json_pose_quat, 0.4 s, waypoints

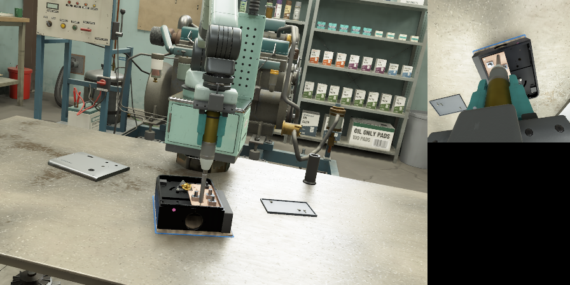R 529 104 234, 0 0 -100, 24 -97 0, 34. Camera 1536 284 501, -95 -16 -26, -20 97 14
{"arm": {"position": [0.529, 0.104, 0.234], "rotation": [0.000, 0.993, 0.121, 0.000], "gripper": 0.034}}

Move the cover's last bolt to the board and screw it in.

{"arm": {"position": [0.529, 0.104, 0.229], "gripper": 0.001}}
